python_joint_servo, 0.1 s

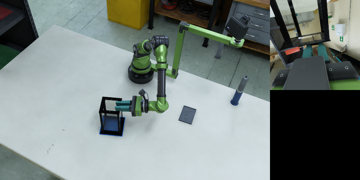R joints -51 39 -16 98 -100 108 -79, 429 80 207, 36 -92 -14, 93 37 0, 19. Camera 1149 536 1326, -58 -29 -76, -46 89 1
arm.servo_j([-0.889, 0.686, -0.282, 1.711, -1.741, 1.877, -1.377])
arm.gripper.move(0.019)

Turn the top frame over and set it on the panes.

arm.servo_j([-0.889, 0.686, -0.282, 1.712, -1.741, 1.876, -1.374])
arm.gripper.move(0.034)
